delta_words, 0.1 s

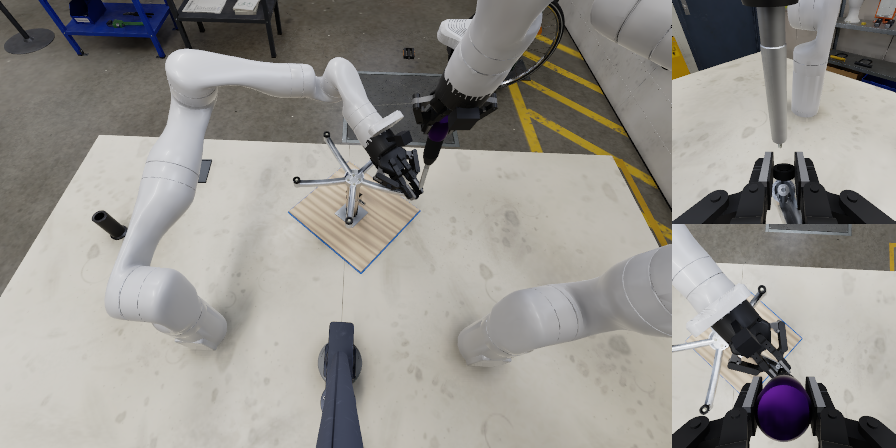R 190 399 447, 1 93 36, 100 -1 -1, 36. L 178 597 452, 57 41 -71, -78 0 -63, 17. Camera 1570, 0 86 51, 100 0 0

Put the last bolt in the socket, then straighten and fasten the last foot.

R right 6 up 6 close 9 L right 0 tipaway 0 close 17
